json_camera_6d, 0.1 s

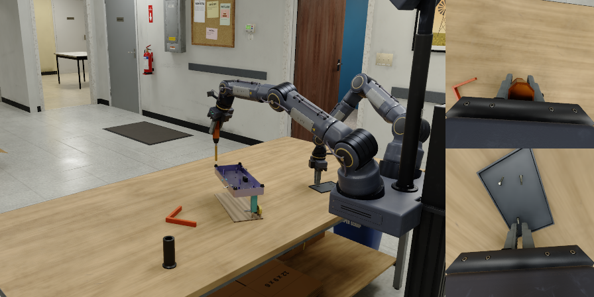R 463 164 2160, -1 96 28, 17 28 -94, 8. L -36 -81 1986, -29 78 55, 72 -20 66, 29. Base. Camera 793, 1 -96 -28
{"right": {"position": [0.463, 0.164, 2.160], "rotation": [0.985, -0.038, 0.166, 0.170, 0.281, -0.945], "gripper": 0.008}, "left": {"position": [-0.036, -0.081, 1.986], "rotation": [-0.628, -0.591, 0.506, 0.722, -0.199, 0.663], "gripper": 0.029}, "base": [0.000, 0.000, 0.000]}

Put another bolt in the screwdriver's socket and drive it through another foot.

{"right": {"position": [0.464, 0.170, 2.164], "rotation": [0.984, -0.040, 0.174, 0.178, 0.279, -0.943], "gripper": 0.009}, "left": {"position": [-0.036, -0.082, 1.986], "rotation": [-0.628, -0.591, 0.506, 0.722, -0.199, 0.663], "gripper": 0.000}, "base": [0.000, 0.000, 0.000]}
